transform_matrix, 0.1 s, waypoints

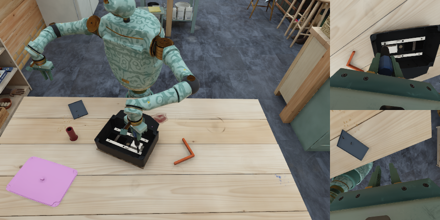R 417 -400 200, 0 0 -100, 34 -94 0, 24. L 516 334 220, 2 0 -100, -26 -97 0, 27. Base. Camera 966 694 1083, -59 -28 -76, -47 88 4
right matrix: 0.939 0.343 0.001 0.417 0.343 -0.939 -0.003 -0.400 0.000 0.003 -1.000 0.200; gripper: 0.024
left matrix: 0.967 -0.255 0.018 0.516 -0.255 -0.967 -0.004 0.334 0.018 -0.001 -1.000 0.220; gripper: 0.027
base: 0.000 0.000 0.000

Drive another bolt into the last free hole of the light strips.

right matrix: 0.940 0.342 0.001 0.418 0.342 -0.940 -0.009 -0.400 -0.002 0.008 -1.000 0.199
left matrix: 0.966 -0.257 0.017 0.516 -0.256 -0.967 -0.009 0.334 0.019 0.005 -1.000 0.223; gripper: 0.000
